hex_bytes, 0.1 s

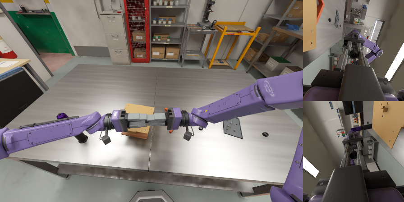R -6 382 267, -100 0 -5, 0 100 0, 24. L -31 382 267, 100 0 5, 0 -100 0, 36. Base. Head -3 45. Camera 587, 0 71 71, 100 0 0

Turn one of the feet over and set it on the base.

800800800800800800FFF800800800800800800FEB800800800800800
